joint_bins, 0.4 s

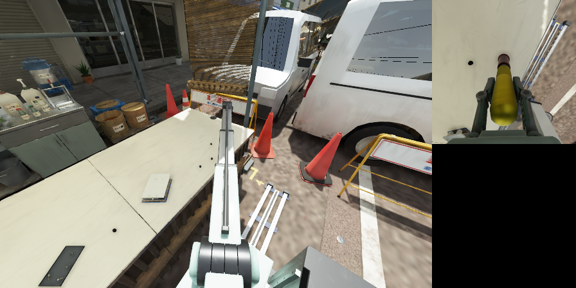R joints 58 93 236 242 0 -93 13, 548 -792 178, -1 0 -100, -94 -33 1, 35. Torso joints 630. Base. Head -54 39. Camera 5 101 871, 46 -63 -63, -81 -59 0

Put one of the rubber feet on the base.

128 128 128 128 128 129 128 172 128 128 128 128 128 128
